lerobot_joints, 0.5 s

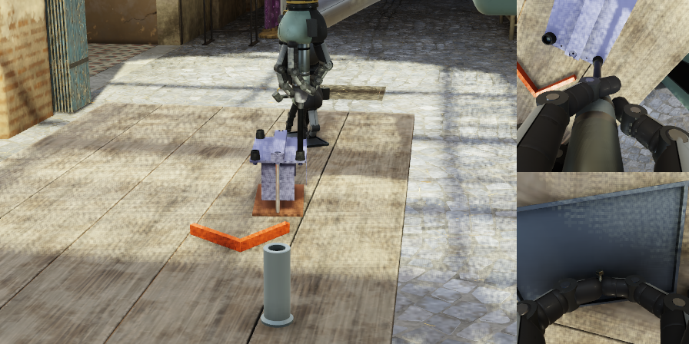R joints 48 56 -72 63 -63 -13 152, 497 -502 5, 1 -3 -100, 48 -88 4, 0, tips 0 -9 129, 23 89 139, 0 5 131, -23 88 139. L joints 108 23 -114 119 -68 8 -146, 422 84 257, -3 1 -100, -86 -50 2, 24, tips 0 15 144, 23 6 143, 0 -26 148, -23 6 143. Torso joints 829. Camera 193 1647 568, 19 -94 -29, -98 -20 -1
{"right_j1.pos": 48.0, "right_j2.pos": 56.1, "right_j3.pos": -72.2, "right_j4.pos": 63.4, "right_j5.pos": -62.6, "right_j6.pos": -13.4, "right_j7.pos": 152.0, "right_grip.pos": 0, "right_thumb_x.pos": 0.0, "right_thumb_y.pos": -9.1, "right_thumb_z.pos": 128.8, "right_index_x.pos": 23.0, "right_index_y.pos": 89.3, "right_index_z.pos": 139.1, "right_middle_x.pos": 0.0, "right_middle_y.pos": 4.7, "right_middle_z.pos": 130.8, "right_ring_x.pos": -23.0, "right_ring_y.pos": 88.0, "right_ring_z.pos": 139.4, "left_j1.pos": 107.7, "left_j2.pos": 23.2, "left_j3.pos": -114.2, "left_j4.pos": 118.9, "left_j5.pos": -67.5, "left_j6.pos": 7.8, "left_j7.pos": -146.2, "left_grip.pos": 19, "left_thumb_x.pos": 0.0, "left_thumb_y.pos": 15.3, "left_thumb_z.pos": 144.2, "left_index_x.pos": 23.0, "left_index_y.pos": 6.0, "left_index_z.pos": 143.1, "left_middle_x.pos": 0.0, "left_middle_y.pos": -26.3, "left_middle_z.pos": 148.2, "left_ring_x.pos": -23.0, "left_ring_y.pos": 6.4, "left_ring_z.pos": 142.7, "t1.pos": 829.1}

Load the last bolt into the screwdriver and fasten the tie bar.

{"right_j1.pos": 48.1, "right_j2.pos": 55.9, "right_j3.pos": -72.2, "right_j4.pos": 62.9, "right_j5.pos": -62.7, "right_j6.pos": -13.1, "right_j7.pos": 151.7, "right_grip.pos": 0, "right_thumb_x.pos": 0.0, "right_thumb_y.pos": -5.1, "right_thumb_z.pos": 125.8, "right_index_x.pos": 23.0, "right_index_y.pos": 88.3, "right_index_z.pos": 139.3, "right_middle_x.pos": 0.0, "right_middle_y.pos": 1.7, "right_middle_z.pos": 129.7, "right_ring_x.pos": -23.0, "right_ring_y.pos": 88.0, "right_ring_z.pos": 139.4, "left_j1.pos": 107.0, "left_j2.pos": 23.2, "left_j3.pos": -114.6, "left_j4.pos": 119.0, "left_j5.pos": -67.2, "left_j6.pos": 6.9, "left_j7.pos": -146.3, "left_grip.pos": 7, "left_thumb_x.pos": 0.0, "left_thumb_y.pos": -2.4, "left_thumb_z.pos": 135.4, "left_index_x.pos": 23.0, "left_index_y.pos": 7.6, "left_index_z.pos": 142.0, "left_middle_x.pos": 0.0, "left_middle_y.pos": 0.6, "left_middle_z.pos": 138.3, "left_ring_x.pos": -23.0, "left_ring_y.pos": 7.4, "left_ring_z.pos": 142.3, "t1.pos": 829.1}
